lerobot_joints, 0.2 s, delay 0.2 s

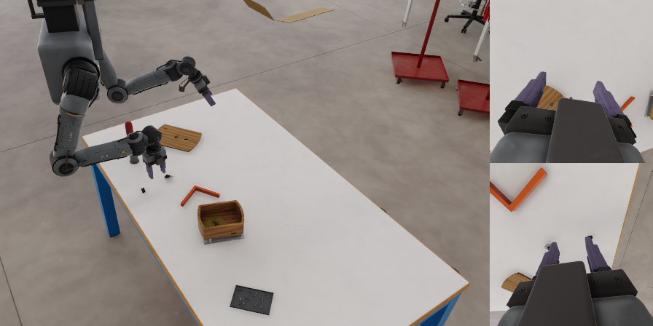R joints -26 4 -11 122 -15 -95 92, 267 -170 888, 1 0 -100, -91 -42 -1, 52. L joints 12 -2 -6 103 -14 -86 20, 579 164 1034, 49 -8 -87, -2 -100 8, 94. Torso joints 568. Base. Camera 229 -1791 2277, 20 74 -64, 97 -24 3
{"right_j1.pos": -26.3, "right_j2.pos": 4.2, "right_j3.pos": -11.2, "right_j4.pos": 121.8, "right_j5.pos": -15.3, "right_j6.pos": -94.8, "right_j7.pos": 92.2, "right_grip.pos": 56, "left_j1.pos": 12.5, "left_j2.pos": -1.7, "left_j3.pos": -5.6, "left_j4.pos": 103.2, "left_j5.pos": -14.2, "left_j6.pos": -85.9, "left_j7.pos": 20.2, "left_grip.pos": 100, "t1.pos": 568.2, "forward.pos": 0.0, "left.pos": 0.0, "turn_left.pos": 0.0}

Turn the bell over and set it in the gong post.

{"right_j1.pos": -15.4, "right_j2.pos": 5.1, "right_j3.pos": -19.5, "right_j4.pos": 107.3, "right_j5.pos": -14.9, "right_j6.pos": -91.1, "right_j7.pos": 95.9, "right_grip.pos": 64, "left_j1.pos": 12.4, "left_j2.pos": -1.8, "left_j3.pos": -5.5, "left_j4.pos": 103.2, "left_j5.pos": -14.3, "left_j6.pos": -85.9, "left_j7.pos": 20.1, "left_grip.pos": 100, "t1.pos": 568.3, "forward.pos": 0.0, "left.pos": 0.0, "turn_left.pos": 0.0}
